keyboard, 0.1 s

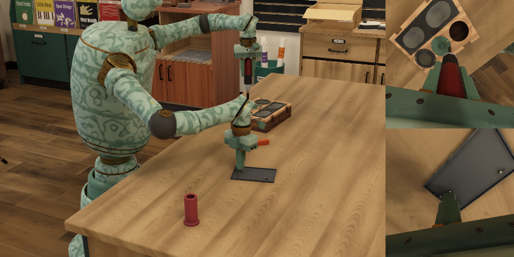R 138 822 1676, -2 100 -1, 70 0 -72, 0. L 211 643 2186, 0 100 1, -100 0 -6, 31. Base. Camera 855, -1 38 93, 100 3 0

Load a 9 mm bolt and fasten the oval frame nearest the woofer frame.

R> d1 f2 L> x13
